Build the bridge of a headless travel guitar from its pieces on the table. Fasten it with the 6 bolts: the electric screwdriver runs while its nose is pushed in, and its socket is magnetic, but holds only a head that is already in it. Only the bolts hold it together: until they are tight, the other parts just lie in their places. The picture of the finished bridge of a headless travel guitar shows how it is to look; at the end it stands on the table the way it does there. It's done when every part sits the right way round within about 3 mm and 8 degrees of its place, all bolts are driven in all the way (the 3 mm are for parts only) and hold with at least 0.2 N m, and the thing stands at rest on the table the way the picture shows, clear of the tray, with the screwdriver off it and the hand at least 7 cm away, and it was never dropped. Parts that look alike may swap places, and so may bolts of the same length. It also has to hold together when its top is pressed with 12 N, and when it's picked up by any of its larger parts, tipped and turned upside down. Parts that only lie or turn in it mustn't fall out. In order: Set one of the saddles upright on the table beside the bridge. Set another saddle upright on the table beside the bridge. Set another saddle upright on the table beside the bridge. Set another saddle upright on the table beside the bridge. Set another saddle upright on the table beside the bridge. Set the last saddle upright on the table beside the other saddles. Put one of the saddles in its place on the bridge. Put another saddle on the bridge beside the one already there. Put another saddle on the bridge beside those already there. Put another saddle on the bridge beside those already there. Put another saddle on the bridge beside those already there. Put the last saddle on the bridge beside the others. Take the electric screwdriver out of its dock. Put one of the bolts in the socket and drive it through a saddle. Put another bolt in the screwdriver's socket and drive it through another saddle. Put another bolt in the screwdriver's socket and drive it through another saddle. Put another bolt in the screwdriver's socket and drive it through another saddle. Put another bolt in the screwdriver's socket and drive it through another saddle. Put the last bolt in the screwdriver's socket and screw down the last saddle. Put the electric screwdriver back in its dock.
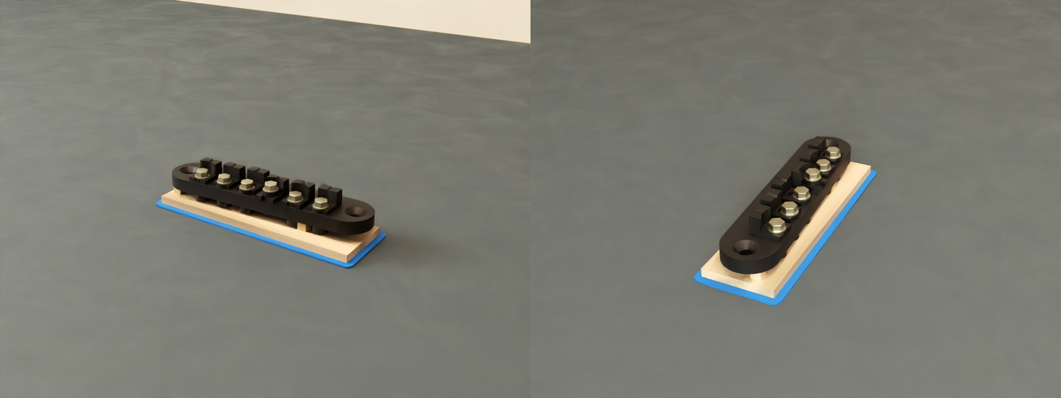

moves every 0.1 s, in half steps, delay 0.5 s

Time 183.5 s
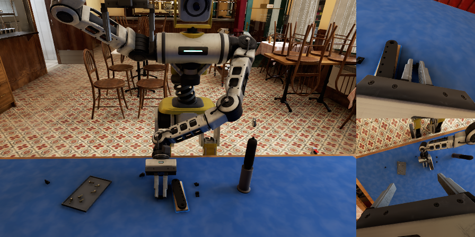C526 R463520416500600500600500504110e407499447 L484644389503553415400499496016e545581439

hold
L500492500
L502480499500500500523
L502476499
L499478498
L499486498
L500494500
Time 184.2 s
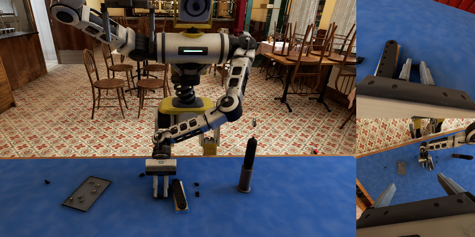C526 R462520416500600500600500504110e407499447 L484644389503553415400499496023e545581439

hold
hold
hold
hold
hold
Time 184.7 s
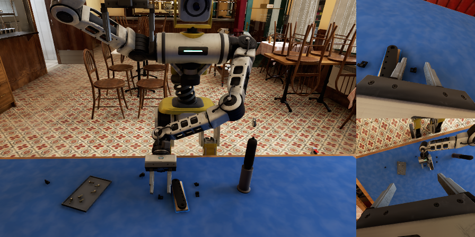C526 R462520416500600500600500504110e407499447 L484639388503553415400499496046e547579436

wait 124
L500496500
L500490500
L504478500503500501500
L512466503504502500500
L528456505511504499500
L544448509518506501516
L558442511524508500500
L570442514526508499500
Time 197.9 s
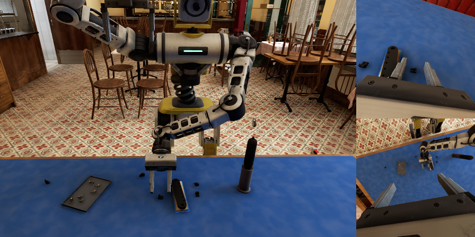C526 R462520416500600500600500504110e407499447 L484638389503553415400499496046e547579436

L576444516528510498500
L574446517530510499500
L576444516532510498500
L578442517531510497500
L580446516533510496500
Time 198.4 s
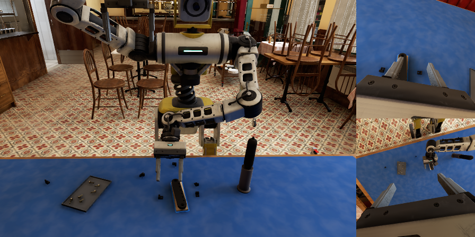C526 R462520416500600500600500504110e407499447 L493626391499563423400499500062e562571428

L582450515533512496500
L583450517532512494500
L585446518534512493500
L586446520534510493500
L588450519534510493500
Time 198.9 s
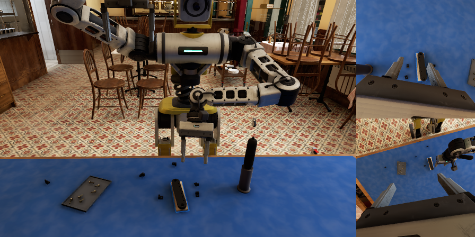C526 R462520416500600500600500504110e407499447 L513610395494582443400499510062e588558426

L587454517536512492500
L586458515535512490500e538464531
Re500500500 L572472513529510491500
L553490511522506494500e518488516
L531504506514504496500
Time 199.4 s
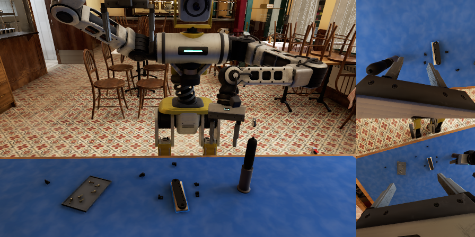C526 R462520416500600500600500504110e407499447 L536596400494595470402500520062e609545434

L513504499
L503508501
hold
hold
hold
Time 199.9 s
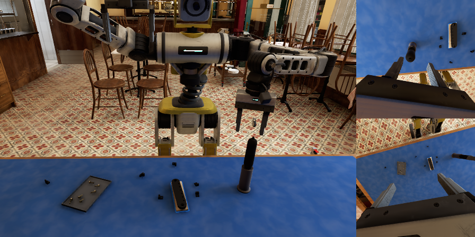C526 R462521416500600500600500504110e407499447 L556587404499600498404499529062e619539441

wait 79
R500498500500500500460
R500492500500500500460e503492505
R500488500500500500460
R500488500500502500460
R500506500500504500500e496490511
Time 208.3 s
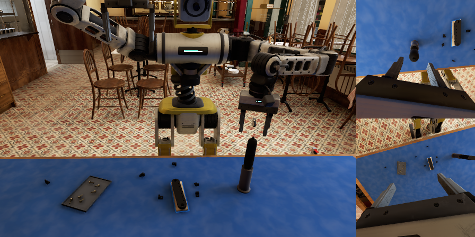C526 R462520416500600500600500504110e407499447 L558588404500600500405500530062e619538442

R500536500500508500500
R501564502500512500500
R501588502500518500500e476530505
R499600503500524500500
R499602503500526500500
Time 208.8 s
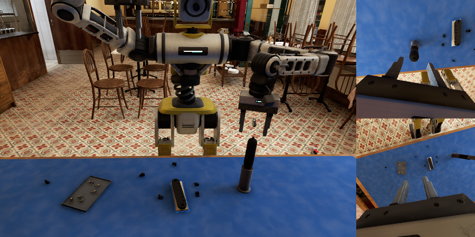C526 R462518416500600500600500504030e408498448 L558588404500600500405500530062e619539442

R500602500500530500500e480534500
R502600499500534500500
R504600500499538498500
R505600502499542498500e490528493
R503602503500546500500
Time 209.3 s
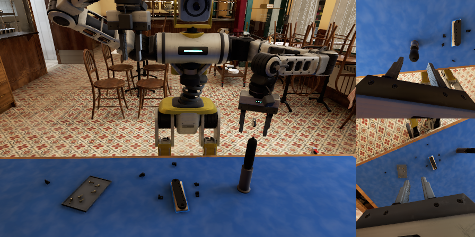C526 R463537416500600500599500490030e402503450 L558588404500600500405500530062e619538442

R505600502500550500500
R504600500500554500500
R500602500499558498500e503528483
R499604503499562498500
R503602501500566500500
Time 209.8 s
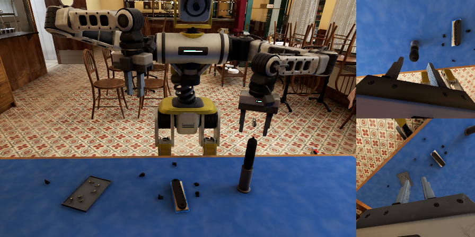C526 R463565416500600500590500457030e399511448 L558588404500600500405500530062e619538442

R504600498500570500500
R504596498498574501500
R503596501498576501500e518540476
R501596502499580498500
R500594500499580498500
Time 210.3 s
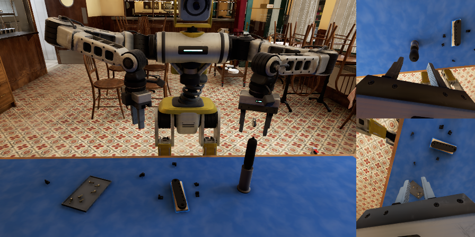C526 R464593417500600500557500418030e399520443 L558588404500600500405500530062e619538442

R498590501500578500500
R499582503500566500500
R499564503498550501500
R501544502498530501500
R501526502500514500500
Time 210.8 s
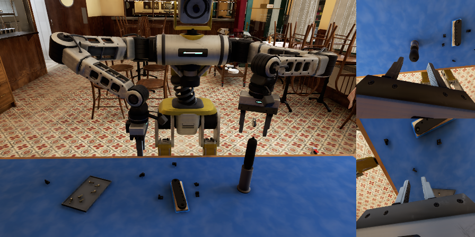C526 R465620417500600501491501400030e404532437 L558589404500600500405500530062e619540442

R500512500
hold
hold
hold
hold
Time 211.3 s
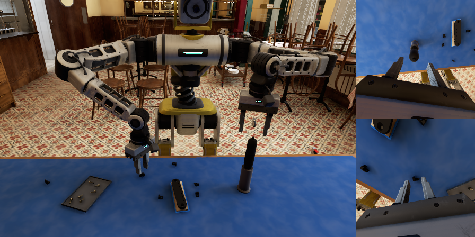C526 R465639418500600500441500419030e407544433 L558588404500600500405500530062e619539442

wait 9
R500502500
hold
R500500500
hold
hold
hold
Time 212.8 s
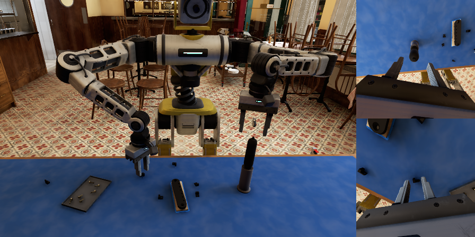C526 R465641417500600501440500420030e407545433 L558588404500600500405500530062e619539442

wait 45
R499504498
R499508498499502498500
R499510498499504498500
R497510499500504500500
R500510500
R501512502500502500500
R500512500
R499510498
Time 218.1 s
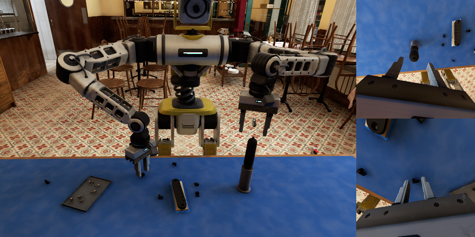C526 R464642417500600500440501420030e407545433 L558588404500600500405500530062e619539442

R500510500
R500510500e499512503
R500510500
R497510499e494516507
R500500500e500498500
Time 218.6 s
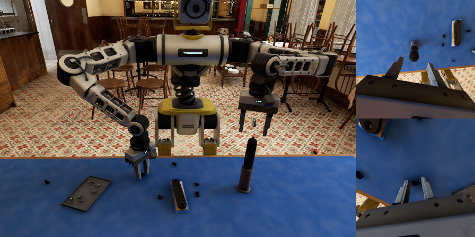C526 R464645417501600500438501422030e408547433 L558588404500600500405500530062e619539442

hold
hold
hold
hold
hold
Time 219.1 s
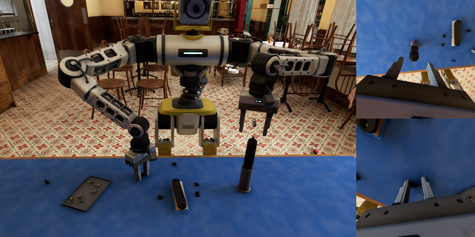C526 R464646417500600500438500422030e408550434 L558588404500600500405500530062e619540442

R500500500500500500494
hold
R500500500500500500494
hold
R500500500500500500494
hold
